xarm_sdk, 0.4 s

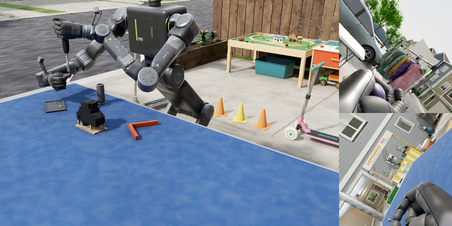R 474 -115 939, -56 81 20, 82 57 0, 0, tips 18 41 105, 19 54 107, 7 43 69, -10 41 62, -21 40 56. L 488 -187 1177, 25 -96 10, -96 -26 -13, 0, tips 36 -63 103, 20 -36 69, 5 -35 69, -9 -31 65, -22 -31 60. Base. Camera 1397 1328 1423, -69 -62 -38, -66 75 0
right.set_servo_cartesian([474.3, -115.2, 939.4, 0.3, -78.7, -55.7])
right.set_gripper_position(0)
right.move_thumb(17.9, 40.6, 105.4)
right.move_index(18.9, 53.9, 107.0)
right.move_middle(6.7, 43.4, 69.4)
right.move_ring(-9.8, 41.0, 61.9)
right.move_little(-20.9, 39.6, 55.8)
left.set_servo_cartesian([488.2, -186.9, 1176.6, -54.2, -80.5, 159.1])
left.set_gripper_position(0)
left.move_thumb(35.6, -63.4, 102.9)
left.move_index(19.9, -36.1, 69.4)
left.move_middle(5.5, -34.6, 69.1)
left.move_ring(-9.0, -30.9, 64.6)
left.move_little(-21.8, -31.5, 60.0)
base.move(0.0, 0.0, 0.0)

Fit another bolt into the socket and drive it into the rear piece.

right.set_servo_cartesian([474.2, -115.2, 939.4, 0.3, -78.7, -55.7])
right.set_gripper_position(1)
right.move_thumb(17.9, 41.4, 105.2)
right.move_index(19.1, 52.8, 105.8)
right.move_middle(6.7, 43.5, 69.2)
right.move_ring(-9.9, 41.1, 62.1)
right.move_little(-20.6, 39.6, 55.7)
left.set_servo_cartesian([488.2, -187.0, 1177.0, -56.1, -80.7, 161.0])
left.move_thumb(34.8, -65.6, 102.3)
left.move_index(21.4, -45.8, 54.8)
left.move_middle(5.1, -44.6, 61.1)
left.move_ring(-10.5, -42.0, 54.6)
left.move_little(-21.9, -40.4, 48.8)
base.move(0.0, 0.1, 0.0)
